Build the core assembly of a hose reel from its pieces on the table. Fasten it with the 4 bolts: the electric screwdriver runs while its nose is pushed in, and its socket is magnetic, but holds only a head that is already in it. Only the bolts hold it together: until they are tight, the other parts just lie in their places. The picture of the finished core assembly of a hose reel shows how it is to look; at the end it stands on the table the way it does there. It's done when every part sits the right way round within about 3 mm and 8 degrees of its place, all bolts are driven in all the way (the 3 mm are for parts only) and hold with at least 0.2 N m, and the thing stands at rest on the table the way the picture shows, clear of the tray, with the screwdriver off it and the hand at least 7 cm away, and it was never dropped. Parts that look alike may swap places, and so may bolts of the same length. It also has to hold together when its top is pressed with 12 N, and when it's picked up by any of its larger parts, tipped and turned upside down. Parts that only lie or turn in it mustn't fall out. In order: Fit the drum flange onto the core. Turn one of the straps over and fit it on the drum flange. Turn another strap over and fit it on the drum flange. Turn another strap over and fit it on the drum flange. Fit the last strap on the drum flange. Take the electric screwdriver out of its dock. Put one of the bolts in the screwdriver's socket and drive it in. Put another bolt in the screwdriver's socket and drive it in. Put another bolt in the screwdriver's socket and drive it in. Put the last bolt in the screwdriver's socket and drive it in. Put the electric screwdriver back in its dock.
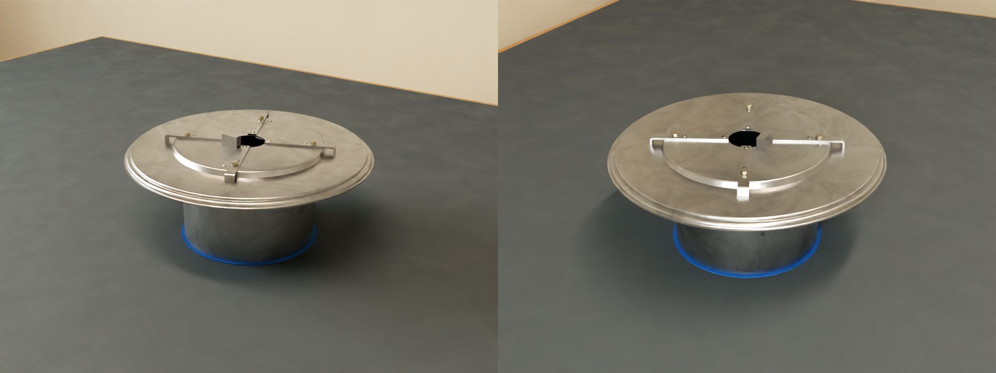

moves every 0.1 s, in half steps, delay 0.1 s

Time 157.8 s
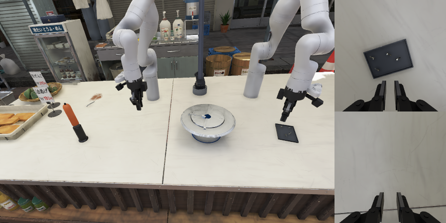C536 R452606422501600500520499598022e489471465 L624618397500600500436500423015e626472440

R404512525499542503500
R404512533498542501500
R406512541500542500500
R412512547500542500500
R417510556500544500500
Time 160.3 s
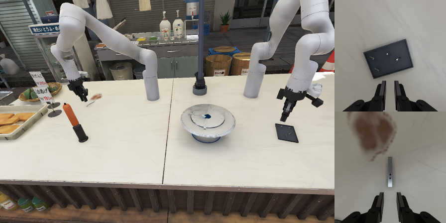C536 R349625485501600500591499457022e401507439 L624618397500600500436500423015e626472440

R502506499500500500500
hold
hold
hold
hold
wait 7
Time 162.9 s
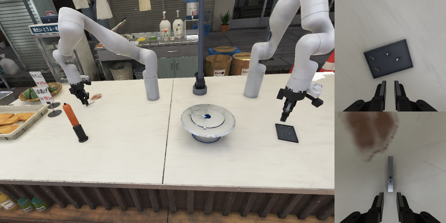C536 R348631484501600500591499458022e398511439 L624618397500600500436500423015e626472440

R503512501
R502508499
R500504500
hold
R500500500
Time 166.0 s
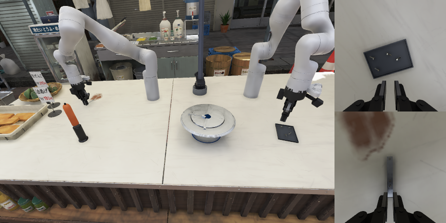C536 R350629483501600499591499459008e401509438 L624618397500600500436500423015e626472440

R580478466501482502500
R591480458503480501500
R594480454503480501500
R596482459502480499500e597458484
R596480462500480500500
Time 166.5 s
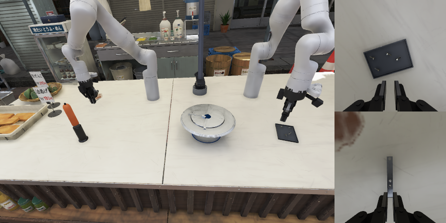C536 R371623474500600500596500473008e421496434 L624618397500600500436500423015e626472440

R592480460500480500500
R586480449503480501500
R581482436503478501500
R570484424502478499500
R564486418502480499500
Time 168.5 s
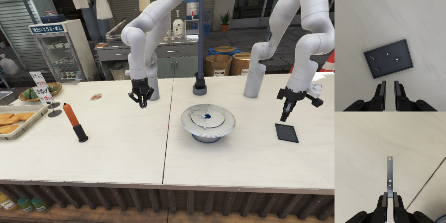C536 R462604422496600502588502548008e516482465 L624618397500600500436500423015e626472440

R601480512503480501500
R601486505503478501500
R599492492502478499500
R597498477502480499500
R598500466502480499500
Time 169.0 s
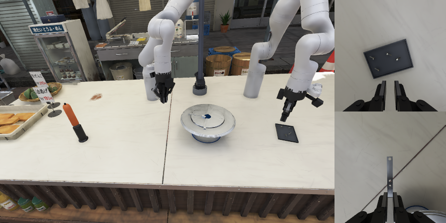C536 R489600423495600503577502564008e528485484 L624618397500600500436500423015e626472440

R597502461502480499500
R598504458502480499500
R601504459502478499500
R599500460502478499500
R597498457502480499500
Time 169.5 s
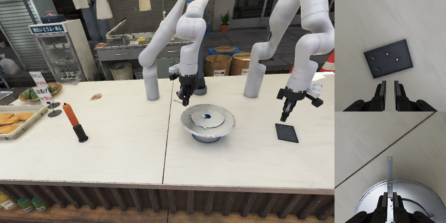C536 R515600413493600503563502577008e537493483 L624618397500600500436500423015e626472440

R594500454502480499500
R592502455503480498500e526538465
R590504456501480497500
R592506455502480499500
R593508457502480499500
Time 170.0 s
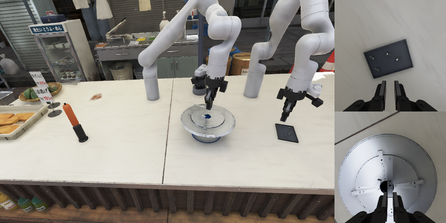C536 R541600402493600504548500588008e544503476 L624618397500600500436500423015e626472440

R577516466502482499500
R553526477501486497500
R527534487501492497500
R509532492
R499526498
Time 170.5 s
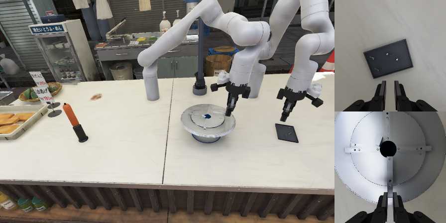C536 R558605394492600504535499594008e548512467 L624618397500600500436500423015e626472440

R497518499
hold
R500502500
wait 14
R498502501
R497504499497498499500
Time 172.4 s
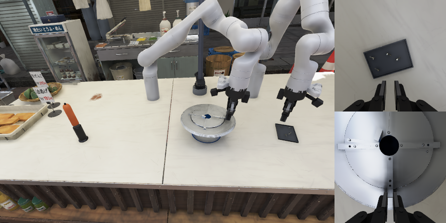C536 R558609394493600504535499594008e548514466 L624618397500600500436500423015e626472440

R497506499
R500504500
R500504500
R500506500
R500506500
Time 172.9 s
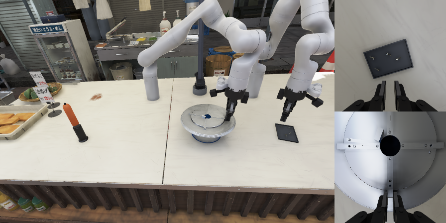C536 R558610394493600503534500594008e549513467 L624618397500600500436500423015e626472440

hold
hold
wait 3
Re479476487
hold
hold
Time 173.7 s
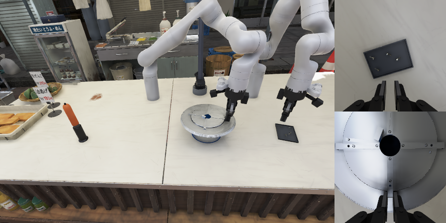C536 R558610394493600503534500594008e547512466 L624618397500600500436500423015e626472440

hold
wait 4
R500504500500500500514
R500504500500500500508
hold
hold
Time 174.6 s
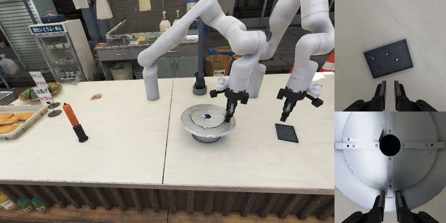C536 R558611394493600503534499594024e546511466 L624618397500600500436500423015e626472440

hold
hold
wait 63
R500498500 L500500500500496500494
R498490501 L501502497500484500500
R493478499500500500540 L502504495500468500500
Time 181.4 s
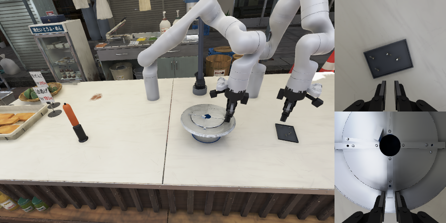C536 R558611394493600503534499594017e546511466 L624618397500600500437500423015e626472440

R482468501500502500500 L501508490500446500500e462508489
R465466504500504500500 L501510486500428500500e439512486
R448474506500506500500 L503510485500424500500
R435482507499508498500 L503508485500428500500
R428486506499508498500 L501510486500430500500
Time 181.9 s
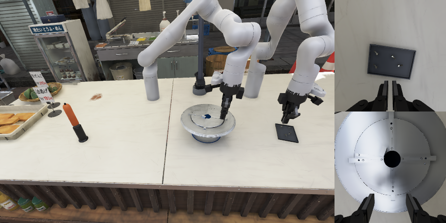C536 R551604394493600503536500593057e542505467 L624620394500600500483500401007e617475437

R427484505500508500500 L500512484499430498500
R429486504500510500500 L504512482499430498500
R426486503500510500500e479476503 L505510484500430500500
R423484502498508501500 L506510485500428500500
R424484504500508500500 L504512486500428500500
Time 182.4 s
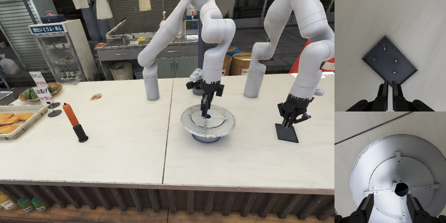C536 R531600396495600503544500590057e535496469 L625623389501600500547499412007e609478432

R417482503500510500500 L505510484500426500500e443530480
R409484505498512501500 L505508481500424500500e420542476
R403484507498512501500 L503506485500440500500
R399484504500512500500 L503506489500460500500
R399482500499512498500 L502504495500480500500
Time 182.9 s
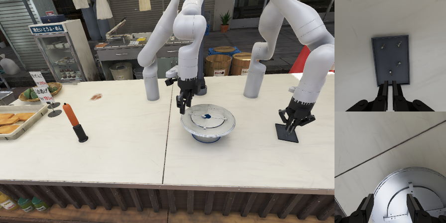C536 R508596397495600502552500585057e526488468 L626625385501600500591499459007e595486427

R396484499500512500500
R398484498500512500500e464484477
R399484500500512500500 L500498500
R398484502498510501500
R398484507498512501500
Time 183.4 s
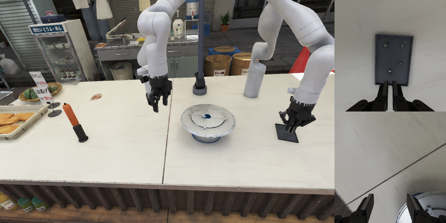C536 R481592397497600502561500579057e515482462 L626626384501600501594499467007e594487426

R401486508500512500500
R402484505499512498500
R401484503499512498500
R400482501500512500500
R396480499500512500500e457502460
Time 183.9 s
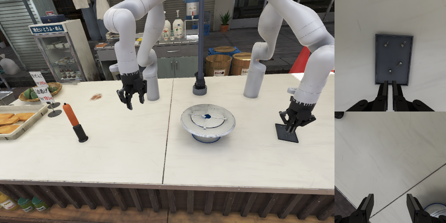C536 R454588399498600502569500572057e501479456 L626626384501600500594499467007e594487426

R394478500500512500500
R396478503500512500500
R398480507499512498500
R397482508499512498500
R396482506500512500500
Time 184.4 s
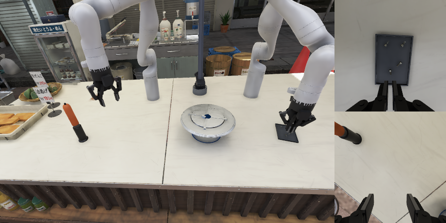C536 R427582400499600502577500564057e487479446 L626626384501600500594499467007e594487426

R399484504498510501500
R401484508498512501500e437516462
R400482506499512498500
R399482504499512498500
R402482505499512498500
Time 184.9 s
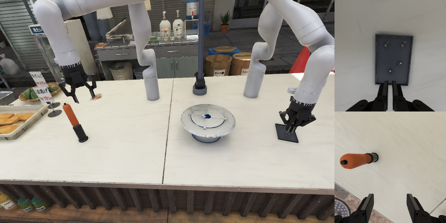C536 R400577402500600501583499556057e470483436 L626626384501600500594499467007e594487426

R406482505500510500500
R426488503498508501500
R450492501498506501500
R475496500
hold
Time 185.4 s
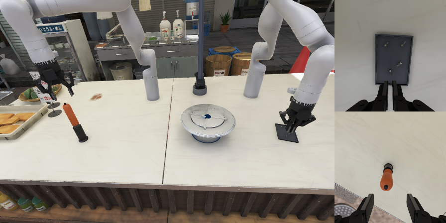C536 R378573403501600501588499548057e452488430 L626626384501600501594499467007e594487426

R500502500500500500500
hold
hold
R500500500
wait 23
R500502500 L500502500
R498510501 L502508499
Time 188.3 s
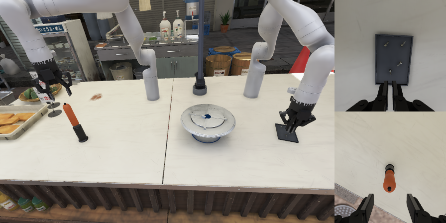C536 R377573403501600501588499548057e451488430 L626626384501600501594499467007e594487426

R498520501 L502516499
R499536498e500514484 L500524500
R499546498 L498530501
R499554498 L501530502
R498554501 L501524502
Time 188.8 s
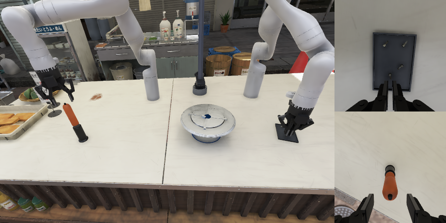C536 R377582403501600501588499548057e451491427 L627631384501600501594499467007e594490423

R501554502 L501518502
R502548503 L501512502
R501540502 L501508502
R500530500
R498518501
